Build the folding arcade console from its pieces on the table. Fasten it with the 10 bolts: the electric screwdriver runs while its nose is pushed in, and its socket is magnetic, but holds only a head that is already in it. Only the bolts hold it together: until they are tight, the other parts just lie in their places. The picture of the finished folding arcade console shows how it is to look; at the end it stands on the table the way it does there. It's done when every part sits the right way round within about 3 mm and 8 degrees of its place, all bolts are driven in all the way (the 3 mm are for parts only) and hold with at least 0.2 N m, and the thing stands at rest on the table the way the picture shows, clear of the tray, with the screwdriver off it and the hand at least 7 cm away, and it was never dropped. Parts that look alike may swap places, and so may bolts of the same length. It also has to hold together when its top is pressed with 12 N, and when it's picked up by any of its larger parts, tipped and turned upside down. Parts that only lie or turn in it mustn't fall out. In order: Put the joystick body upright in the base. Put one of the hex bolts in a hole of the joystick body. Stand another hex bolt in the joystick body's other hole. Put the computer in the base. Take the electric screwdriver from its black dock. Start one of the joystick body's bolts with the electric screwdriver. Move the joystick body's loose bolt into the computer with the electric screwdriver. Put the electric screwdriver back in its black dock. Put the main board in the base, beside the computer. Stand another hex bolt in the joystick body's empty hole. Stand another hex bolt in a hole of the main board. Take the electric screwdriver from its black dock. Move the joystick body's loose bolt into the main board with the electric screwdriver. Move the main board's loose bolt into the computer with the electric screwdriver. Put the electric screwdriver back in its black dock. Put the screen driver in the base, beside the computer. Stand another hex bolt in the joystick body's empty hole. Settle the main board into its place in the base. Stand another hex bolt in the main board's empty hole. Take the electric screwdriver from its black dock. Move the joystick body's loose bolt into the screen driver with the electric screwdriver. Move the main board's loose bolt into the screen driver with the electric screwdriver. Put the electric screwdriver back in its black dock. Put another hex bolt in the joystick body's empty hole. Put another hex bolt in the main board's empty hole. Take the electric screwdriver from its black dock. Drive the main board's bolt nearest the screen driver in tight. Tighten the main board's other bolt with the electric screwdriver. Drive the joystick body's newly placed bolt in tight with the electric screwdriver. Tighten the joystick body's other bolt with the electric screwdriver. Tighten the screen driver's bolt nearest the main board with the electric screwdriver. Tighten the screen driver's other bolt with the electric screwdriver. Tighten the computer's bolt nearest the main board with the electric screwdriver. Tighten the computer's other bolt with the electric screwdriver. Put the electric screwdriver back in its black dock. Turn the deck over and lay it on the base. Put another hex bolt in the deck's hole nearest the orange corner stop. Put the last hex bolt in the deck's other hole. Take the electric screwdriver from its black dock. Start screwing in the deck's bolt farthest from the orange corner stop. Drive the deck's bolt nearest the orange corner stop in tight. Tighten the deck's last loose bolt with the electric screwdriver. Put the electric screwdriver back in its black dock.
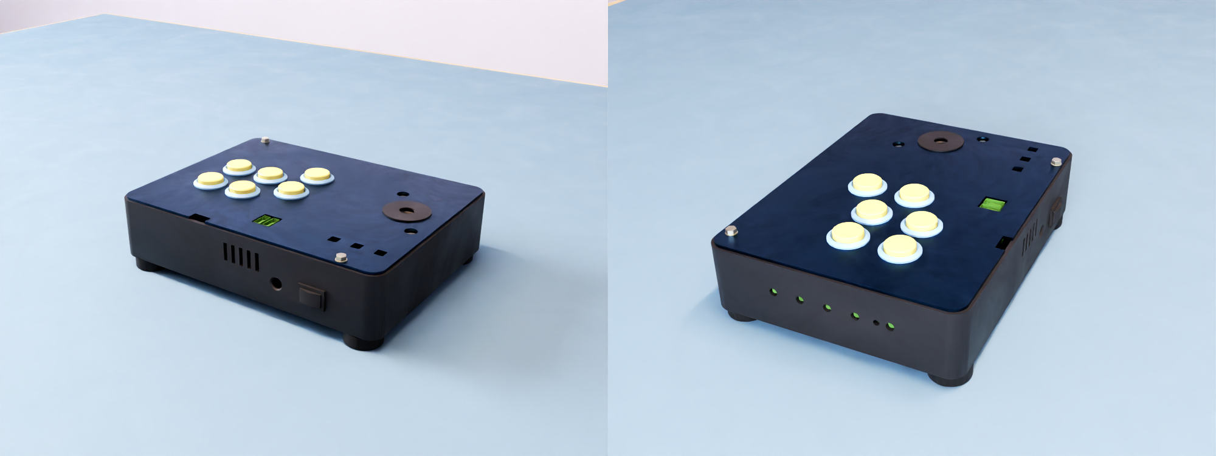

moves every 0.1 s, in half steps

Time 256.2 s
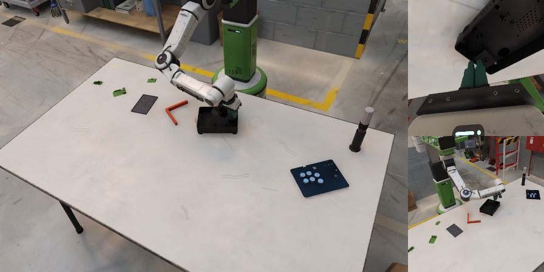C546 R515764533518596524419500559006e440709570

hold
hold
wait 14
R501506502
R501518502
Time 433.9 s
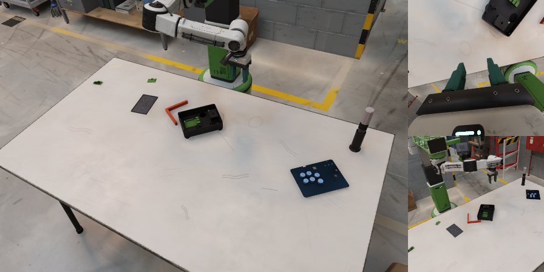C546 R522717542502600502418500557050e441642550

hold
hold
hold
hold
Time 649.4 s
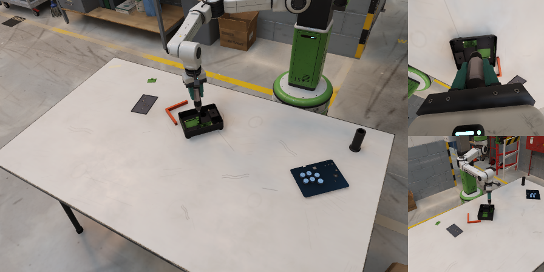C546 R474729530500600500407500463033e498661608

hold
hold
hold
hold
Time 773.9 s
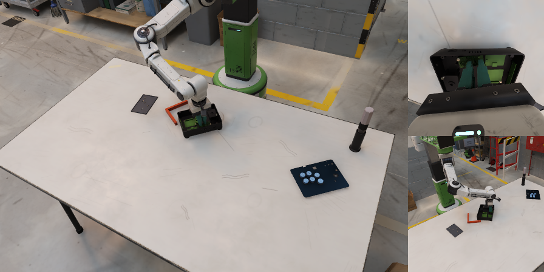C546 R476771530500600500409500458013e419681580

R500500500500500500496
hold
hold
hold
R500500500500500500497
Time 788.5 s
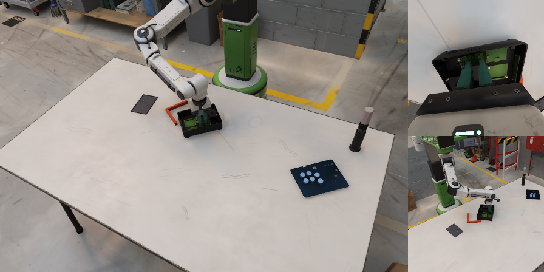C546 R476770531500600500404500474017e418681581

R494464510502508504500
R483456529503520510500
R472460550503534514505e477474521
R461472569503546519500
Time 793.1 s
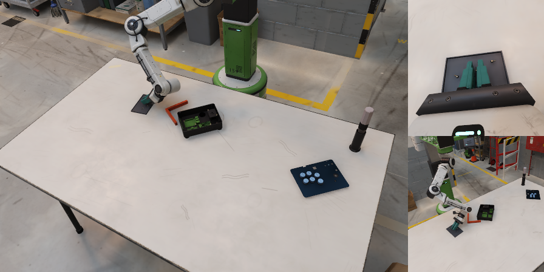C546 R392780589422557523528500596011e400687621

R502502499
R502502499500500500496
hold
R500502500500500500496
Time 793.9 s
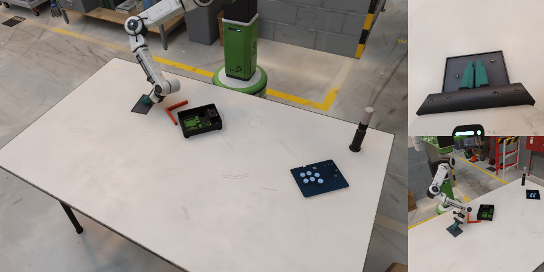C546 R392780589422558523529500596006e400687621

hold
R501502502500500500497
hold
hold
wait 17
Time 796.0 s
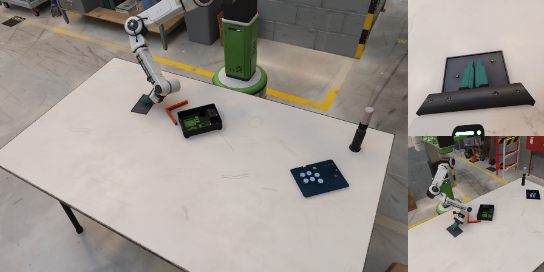C546 R392780589421557523528500596006e400687621

hold
hold
hold
hold
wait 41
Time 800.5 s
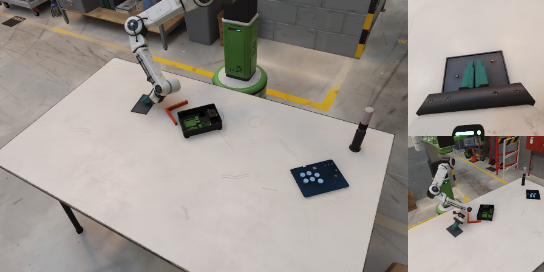C546 R392780589421557523528500596006e400687621

hold
R503490501
R506474499501500497500
R521464492500498491500
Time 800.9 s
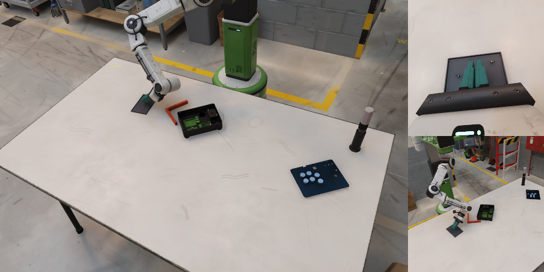C546 R393776589422558523528499596006e399686621

R541468484500498482500
R562474473501498470500
R579476465502496463500
R587474460500494460500
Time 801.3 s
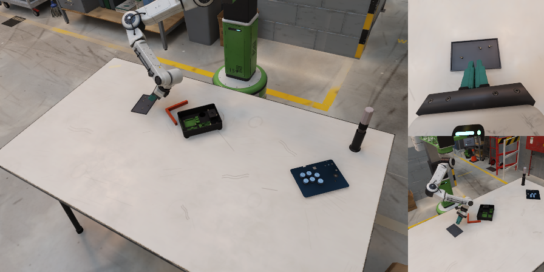C546 R407771582437574522525493597006e398681621

R593474457499494458500
R595474458499494458500
R598476459499492458500
R598476459498492456500
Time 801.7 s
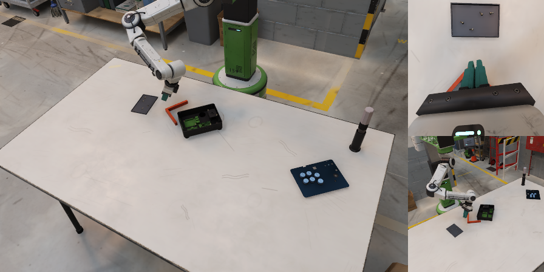C546 R428765574461590518517488598006e398681620

R597478457496492457500
R595482457496492457500
R593484453495492455500
R586488445493492456500
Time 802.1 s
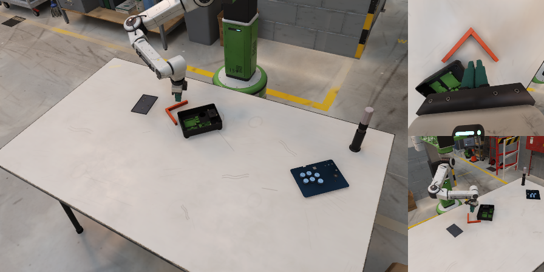C546 R448761564491599514507487599006e400686618

R578494433493490456500
R568500423493490454500
R559506412491492455500
R548512408490492458500
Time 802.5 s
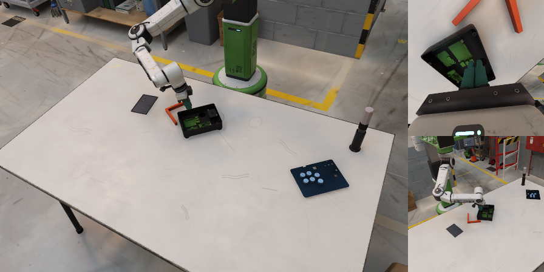C546 R462761546522597509496492600006e405694612

R542514409491492460500
R532514421492494466500
R526512435492496475500
R517514458494498483500
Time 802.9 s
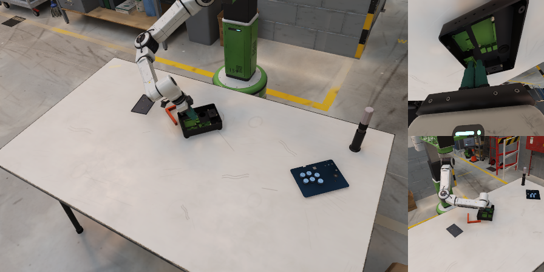C546 R468763531543590505491499600006e412702605

R510520479
R503516492498500496500
R501508497
hold
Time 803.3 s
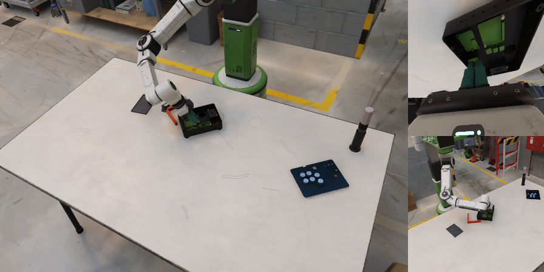C546 R469766529545589504490500600006e414705604

hold
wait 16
R500506500
R499520503
R499530503
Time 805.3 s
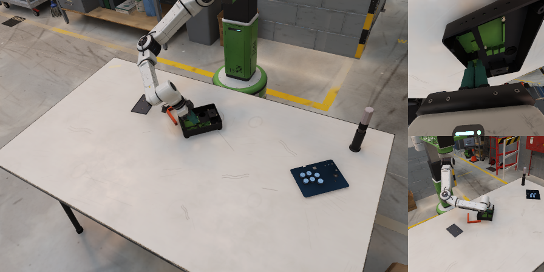C546 R469768529545589504490500600006e415706604

R501528502
R503518501
R503508501
hold
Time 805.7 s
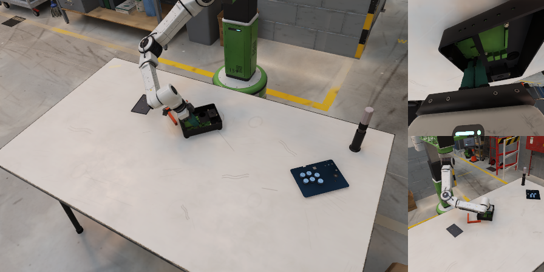C546 R469772530545589504490500600006e416707604

R500502500
hold
R501502502
hold
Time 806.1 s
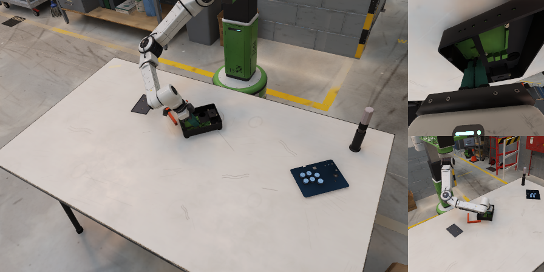C546 R469773530545589504490500600006e416708604

hold
R500502500
hold
R500502500
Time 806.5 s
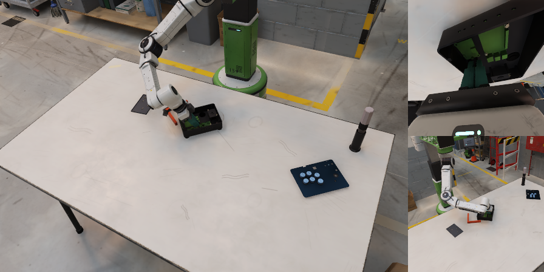C546 R469773530546589504490500600006e416708604

hold
hold
R500500500
hold
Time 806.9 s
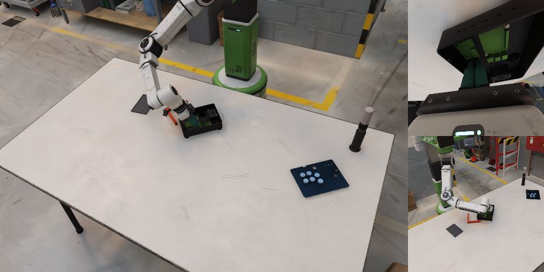C546 R469773530545589504490500600006e416708604

hold
hold
hold
R501498502
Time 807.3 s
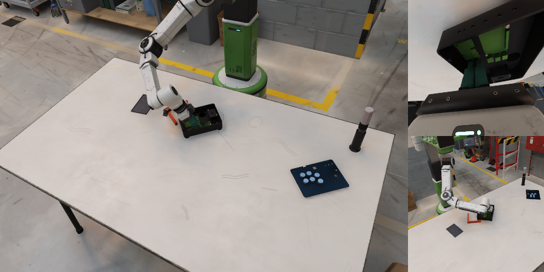C546 R469774530545589504490500600006e416708604

hold
R501500502
hold
R498502501
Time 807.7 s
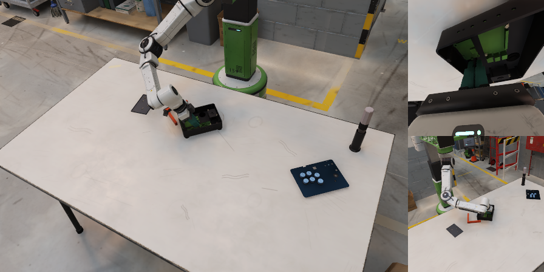C546 R469774530545589504490500600006e416708604

hold
R500500500
hold
hold
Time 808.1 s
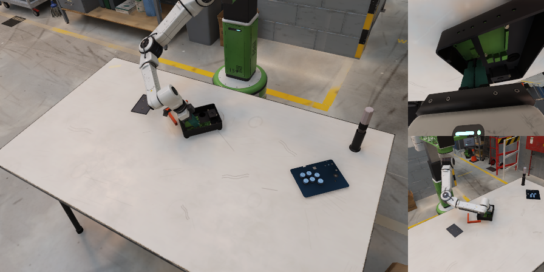C546 R469774530545589504490500600006e416708604

R500498500500500500504
hold
hold
hold
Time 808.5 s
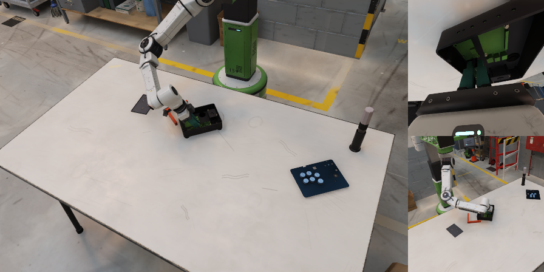C546 R469774530545589504490500600010e416708604

hold
hold
hold
hold
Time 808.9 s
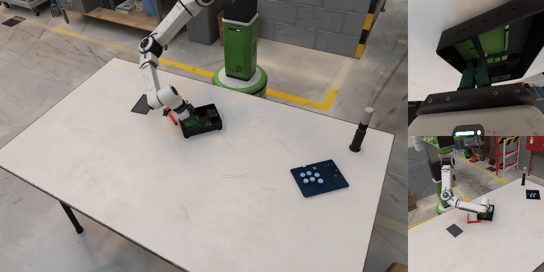C546 R469774530545589504490500600010e416708604

hold
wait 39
R500498500
R500490500
R501480502
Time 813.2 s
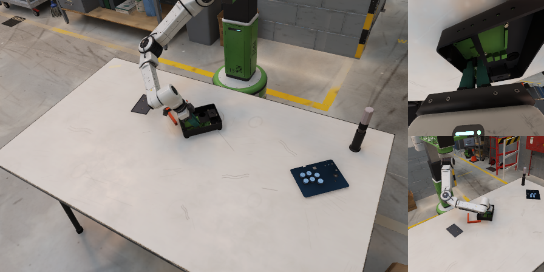C546 R469772530545589504490500600010e416708604

R500474500e496496502
R500472500
R502472499
R502472499
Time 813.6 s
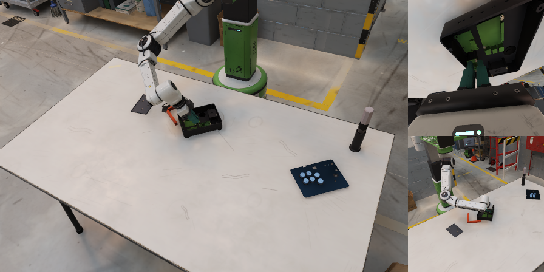C546 R469766530545589504491500600010e415706605

R500478500
R500482500
hold
hold
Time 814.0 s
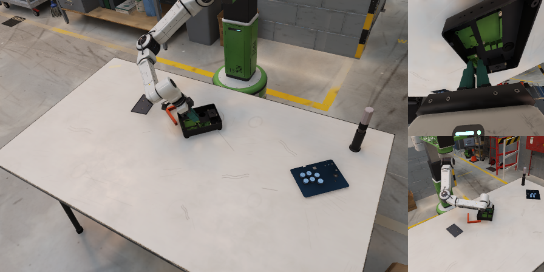C546 R469764530545589504490500600010e414704604

hold
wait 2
B500501500
B500505500
B500512500
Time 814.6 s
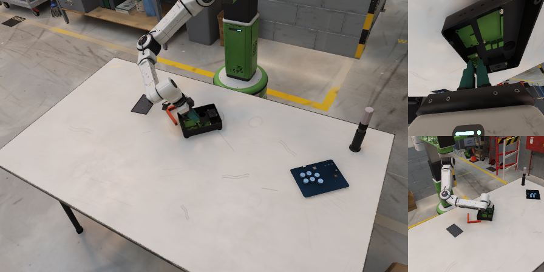C546 R471764529545589504490500600010e415704604

B500520500
B500528500
B501535500
B501541500
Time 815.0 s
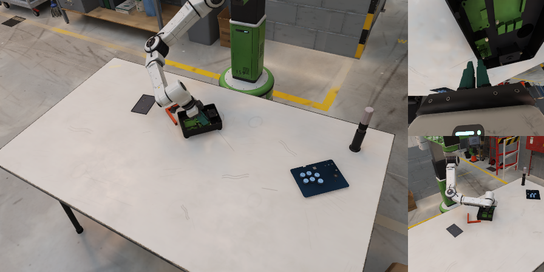C546 R483764522545589504490500600010e425704598

B500547500
R501498502 B500552500
B501556500
B501560500
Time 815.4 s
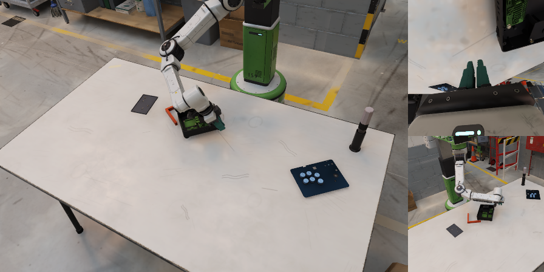C546 R503764511545589504490500600010e445704587

B501562500
B501562500
B501562500
B501562500
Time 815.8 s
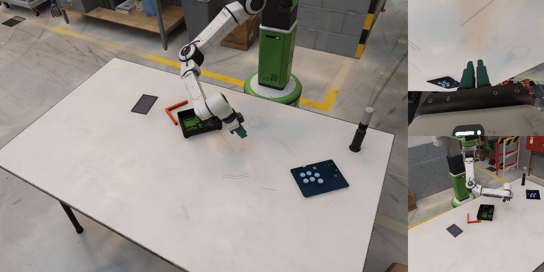C546 R527764497545589504490500600010e469704573

B500560500
B500557500
B501552500
B501547500
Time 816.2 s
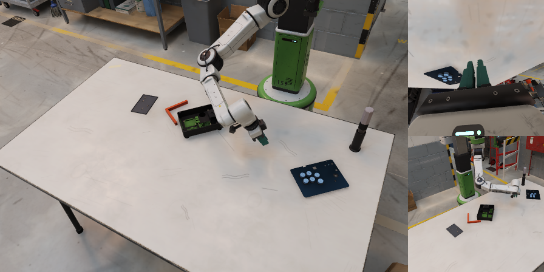C546 R549764485545589504490500600010e491704561

B500542500
B500536500
B501529500
B501521500
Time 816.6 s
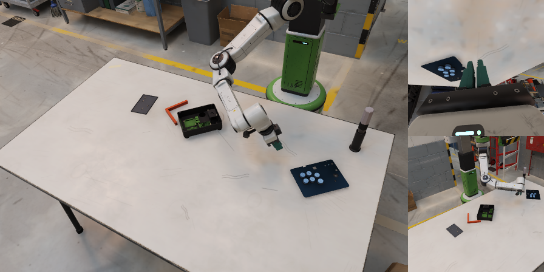C546 R561764478545589504490500600010e505704553

B500513500
hold
hold
hold
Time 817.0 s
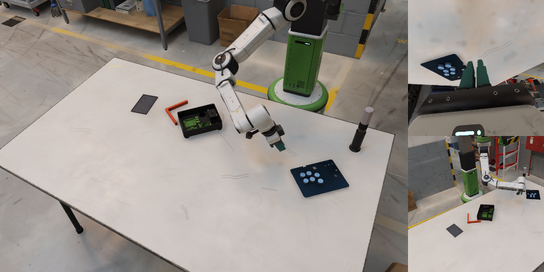C546 R563764477545589504490500600010e508704551

hold
hold
hold
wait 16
R503498501500500500540
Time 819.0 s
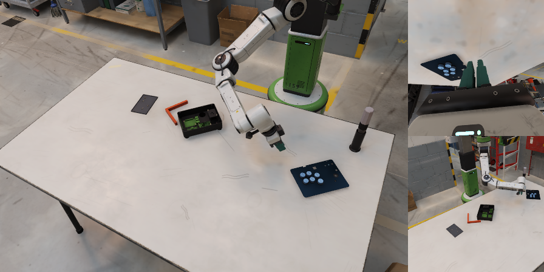C546 R563764477545589504490500600010e508704551

R515490503499500503540
R533482503498500505540
R553470507499500507540
R566462511499500512540
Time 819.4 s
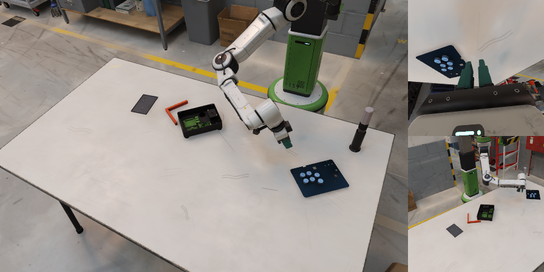C546 R572759478542591504491500600020e508703549

R578454512500498513540
R585452513498498514533
R588450514498500514500
R590450515498500514500
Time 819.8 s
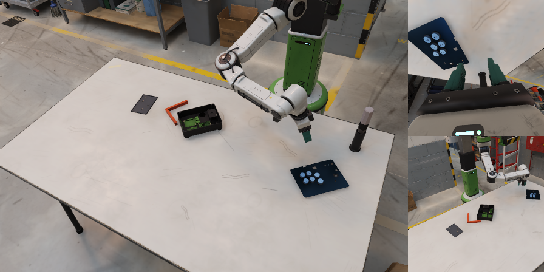C546 R590749481531595503490500600056e511696538

R591450512498498514500
R590448510500498513500
R589450511499500512500
R589450511497500513500
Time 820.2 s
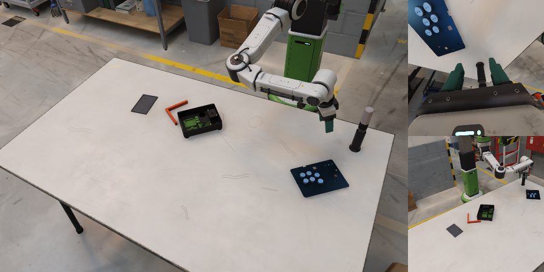C546 R609738483521598502490500599058e521687521

R589450511498498514500e579462426
R590450510498498514500
R589452511498500514500
R587450512498500514500
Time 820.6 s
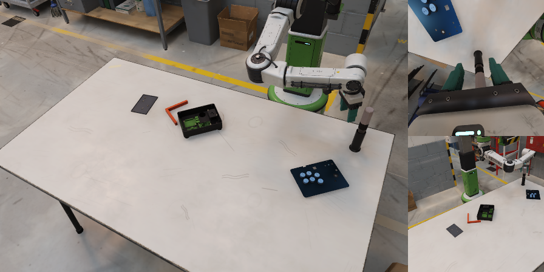C546 R628727486510599501489500599058e540678506

R581454513500500513500
R573458510499500512500
R562466507498498510500
R553476502499498507500
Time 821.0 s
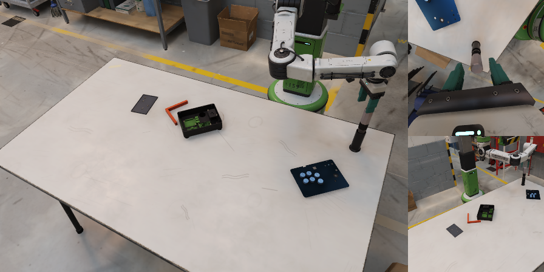C546 R643719487502600501488500599058e559670497

R534494501500500504500
R517510503499500503500
R505512502
hold
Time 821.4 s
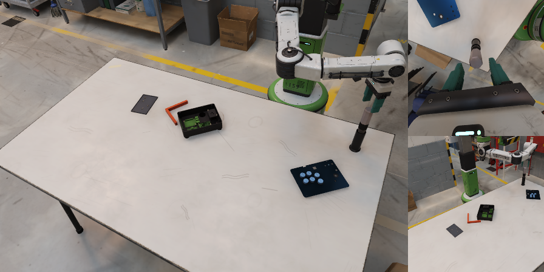C546 R647720488500600500488500599058e565669496

R500502500
hold
hold
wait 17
R500500500500500500492
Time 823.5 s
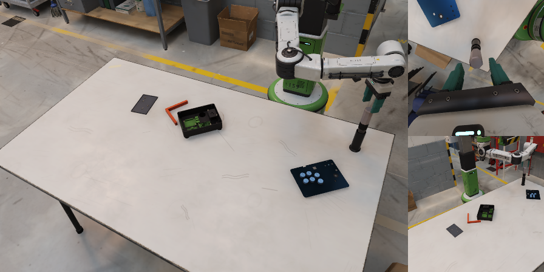C546 R647721488500600500488500599058e565669496

R501510502
R503526501
R503542501
R501556502499502498496
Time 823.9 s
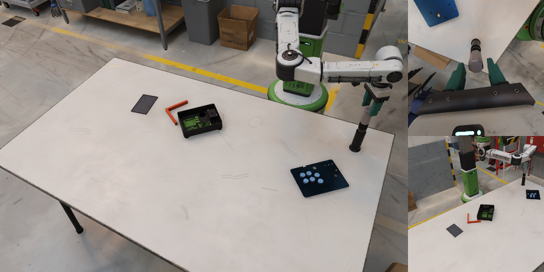C546 R647727488500600500488500599046e565672496

R501558502
R500552500
R500540500
R500528500
